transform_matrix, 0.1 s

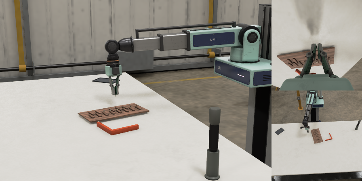R 724 -101 68, -2 13 -99, -100 -4 1, 6. Base. Camera 1272 1816 601, -31 -91 -26, -95 33 -1
matrix: 0.035 -0.999 -0.015 0.724 -0.991 -0.037 0.127 -0.101 -0.128 0.010 -0.992 0.068; gripper: 0.006
base: 0.000 0.000 0.000

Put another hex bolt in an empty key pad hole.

matrix: 0.109 -0.993 -0.047 0.734 -0.955 -0.117 0.274 -0.037 -0.277 0.015 -0.961 0.070; gripper: 0.000
